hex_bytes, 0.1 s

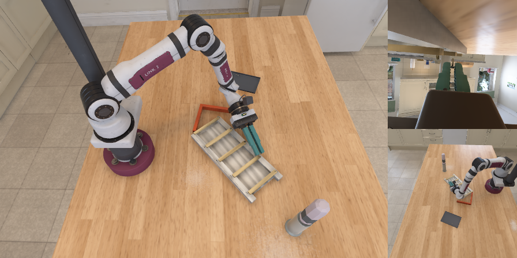R 171 686 377, 35 33 -88, 93 0 37, 6. Camera 1489, -5 82 57, 100 6 0

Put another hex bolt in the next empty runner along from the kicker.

80D800804800800800FFF
